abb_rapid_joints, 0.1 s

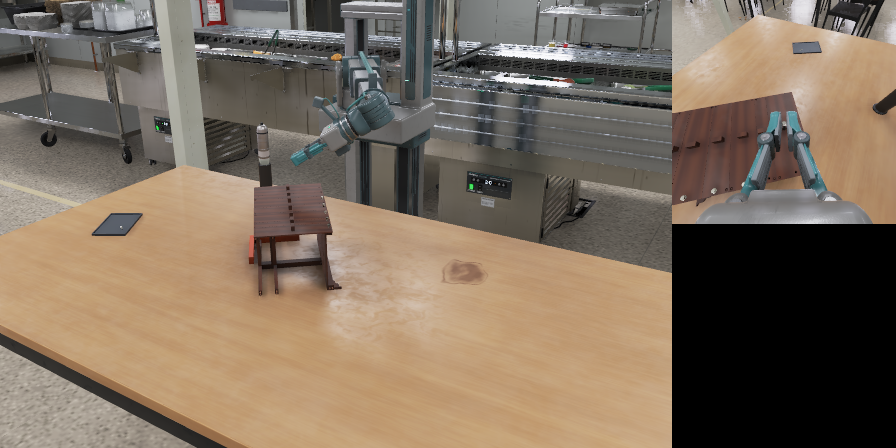R joints -33 95 205 205 -59 -96 -92, 869 305 240, 41 -75 -51, -88 -48 0, 7. Torso joints 555. Base. Camera 2160 1266 763, -76 -50 -40, -54 84 -3
MoveAbsJ [-33.3,94.8,205.3,205.3,-59.0,-96.4,-91.7], vmax, fine, tool0;
g_MoveTo 6.5;
Set_torso [555.0];
Set_base [0.0,0.0,0.0];

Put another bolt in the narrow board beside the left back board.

MoveAbsJ [-37.6,91.0,204.4,204.4,-70.7,-94.0,-89.6], vmax, fine, tool0;
g_MoveTo 6.7;
